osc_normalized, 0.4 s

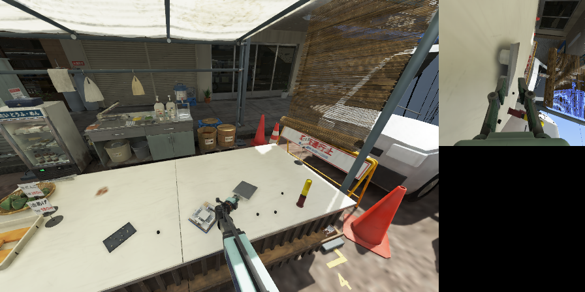R 701 -195 59, 59 -73 -33, 33 -15 93, 24. Base. Head -17 29. Camera 42 143 886, 83 -26 -49, -30 -96 0

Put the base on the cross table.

[0.084, -0.110, -0.059, -0.020, -0.153, -0.047, 0.49, 0.000, 0.000, 0.000, 0.000, 0.000]
